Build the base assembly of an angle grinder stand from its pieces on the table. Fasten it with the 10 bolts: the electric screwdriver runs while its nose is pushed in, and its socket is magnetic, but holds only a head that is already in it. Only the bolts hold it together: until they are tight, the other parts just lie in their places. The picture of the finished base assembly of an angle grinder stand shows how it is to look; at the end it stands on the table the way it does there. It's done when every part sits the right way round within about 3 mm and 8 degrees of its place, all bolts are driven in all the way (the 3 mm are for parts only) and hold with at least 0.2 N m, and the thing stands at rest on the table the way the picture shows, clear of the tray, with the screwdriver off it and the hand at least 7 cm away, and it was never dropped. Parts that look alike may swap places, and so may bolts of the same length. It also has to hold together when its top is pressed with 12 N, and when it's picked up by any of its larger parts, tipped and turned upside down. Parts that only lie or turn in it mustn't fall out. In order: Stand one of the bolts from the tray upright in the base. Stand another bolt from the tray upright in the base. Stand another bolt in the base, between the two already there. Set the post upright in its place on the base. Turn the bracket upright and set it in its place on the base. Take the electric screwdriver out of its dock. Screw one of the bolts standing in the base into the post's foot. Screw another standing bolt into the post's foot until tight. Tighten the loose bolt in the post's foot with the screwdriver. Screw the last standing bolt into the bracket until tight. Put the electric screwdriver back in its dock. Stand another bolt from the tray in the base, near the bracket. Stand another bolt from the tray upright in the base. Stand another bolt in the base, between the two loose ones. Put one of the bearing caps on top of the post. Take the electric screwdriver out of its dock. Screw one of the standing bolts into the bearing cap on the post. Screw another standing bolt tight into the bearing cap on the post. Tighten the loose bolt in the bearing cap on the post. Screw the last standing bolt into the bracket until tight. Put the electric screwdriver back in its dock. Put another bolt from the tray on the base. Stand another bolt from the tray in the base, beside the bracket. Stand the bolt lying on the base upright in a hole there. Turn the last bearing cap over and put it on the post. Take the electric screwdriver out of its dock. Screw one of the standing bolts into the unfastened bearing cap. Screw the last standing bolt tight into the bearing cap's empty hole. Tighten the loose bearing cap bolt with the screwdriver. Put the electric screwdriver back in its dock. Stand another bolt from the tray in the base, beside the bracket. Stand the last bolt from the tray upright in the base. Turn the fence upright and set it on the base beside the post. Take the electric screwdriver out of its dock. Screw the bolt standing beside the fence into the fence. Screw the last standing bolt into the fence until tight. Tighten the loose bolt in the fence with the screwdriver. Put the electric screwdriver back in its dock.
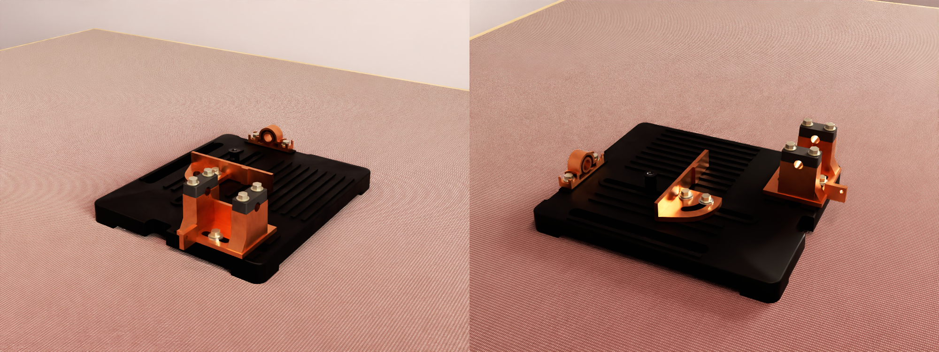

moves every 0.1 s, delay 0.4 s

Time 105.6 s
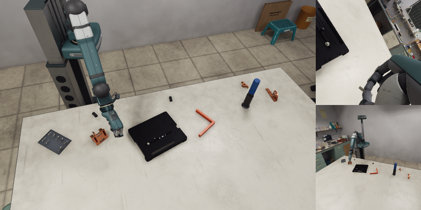C549 R448730402486597480562493422000t518538606i520551608m506545563e411619491

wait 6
R502500500
R507502501501500499500
R514504502501501498500
R523508503502502496500
R532511503503502494500
R539513504504502494500
R543513506505502493500
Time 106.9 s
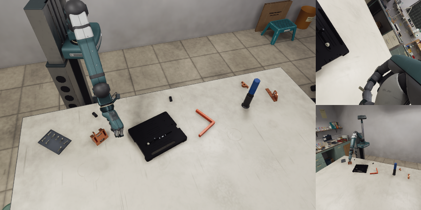C549 R451731403487597481562493422000t518538606i520551608m506545563e412620491

R544513507505503493500
R545513509505503493500
R546513511505503493500
R545513513505503493500
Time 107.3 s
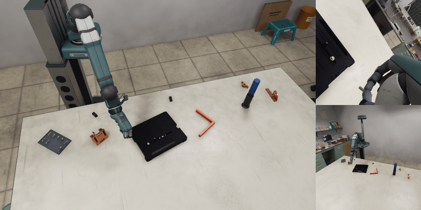C549 R464736404494599486559492420000t518538606i520551608m506545563e418626490

R544514514505503493500
R543514515505503494500
R543513516505502494500
R542512516505502494500
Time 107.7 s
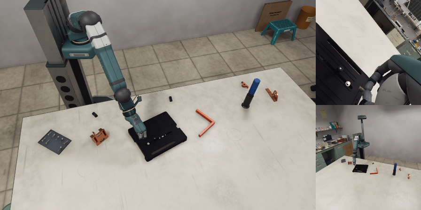C549 R485742408504600494554493416000t518538606i520551608m506545563e427634490

R537512516505503495500
R530510514504502496500t503510495
R521506510502501497500
R512503506501501498500
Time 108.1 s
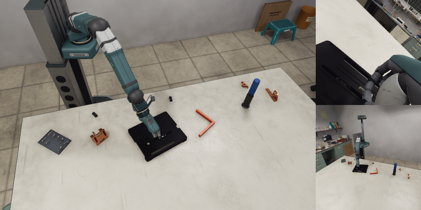C549 R500747414511599501551495414000t518538606i520551608m506545563e435643492

R506501503
hold
hold
hold
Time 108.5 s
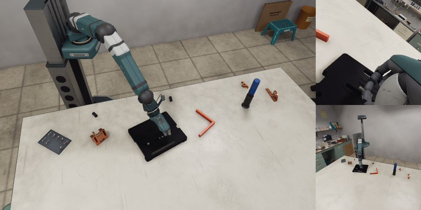C549 R512750419516599505549497413000t518538606i520551608m506545563e439648493

hold
hold
hold
hold
hold
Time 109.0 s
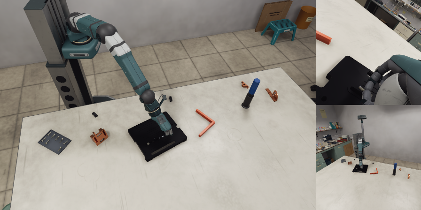C549 R512750419517598506548497413000t518538606i520551608m506545563e439648493

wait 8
R500501500
R500502499498498501500
R501504499496496501500
R501506498495495502500
R500507499495495502500
R500505499
R500504500
hold
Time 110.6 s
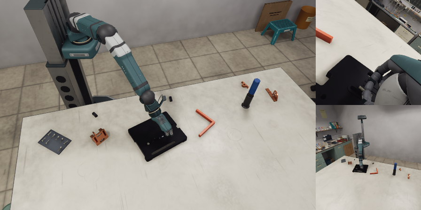C549 R513752419515599502553494415000t518538606i520551608m506545563e439650493

hold
hold
hold
hold
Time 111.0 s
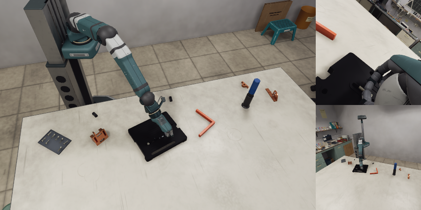C549 R513754418514599500555492417000t518538606i520551608m506545563e439651493

hold
Rt501507496i501493495
Rt500502499i500497499
Rt500499500i500501500
Rt500497500i500503500
Rt500495501i500505500
Rt500490502i499512500m500499505
R500499500499499500500t500496500i499509500m500498507
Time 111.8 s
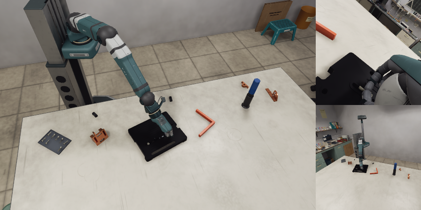C549 R513754418514599500555492417000t518537606i519551608m506545563e439651493

Rm500498508
R501500500500500500500m500500506
Ri499500500m500501504
R500500500
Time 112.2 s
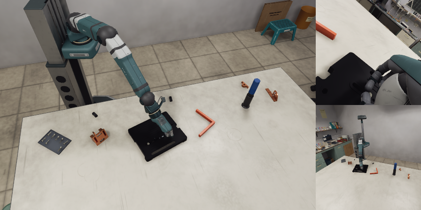C549 R513754418514599500555492417006t518531607i519559608m506544565e439651493

Rm500500502
hold
hold
hold
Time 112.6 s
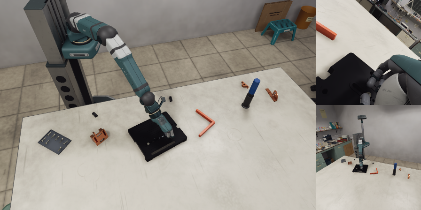C549 R513754418514599500555492417007t518531606i518563608m506544573e439651493

hold
R500499500
R500497500
R500493500
R498488499
R496484497500501500500
R495485496
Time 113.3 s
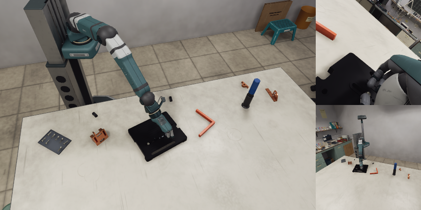C549 R513753418514599500555492417007t518531606i518563608m506543574e439651493

R495489497
hold
hold
R500500500
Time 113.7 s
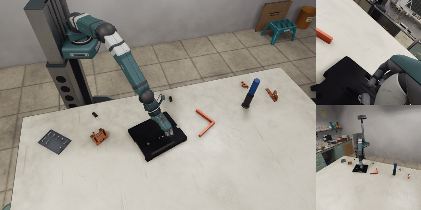C549 R511748417515599500554492417007t518531606i518563608m506543574e438646493

hold
hold
hold
hold
hold
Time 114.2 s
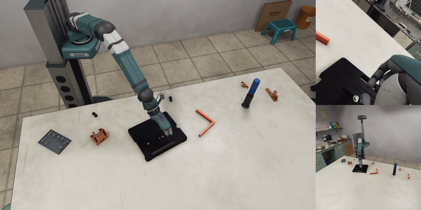C549 R511746417514599499554492416007t518531606i518563608m506543574e438645493

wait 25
R500497500
R500491500
R500481500
R501470500
R501463500
R500460500
R500466500
